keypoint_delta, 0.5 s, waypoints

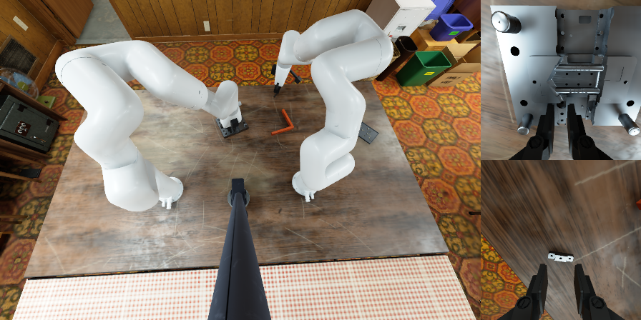R 219 715 735, 0 100 0, -38 0 -92, 32. L -46 736 471, 0 100 0, 90 0 43, 16. Camera 782, 0 93 36, 100 0 0

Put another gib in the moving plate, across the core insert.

R500505500473499494527499504 L500501500504500501496500497
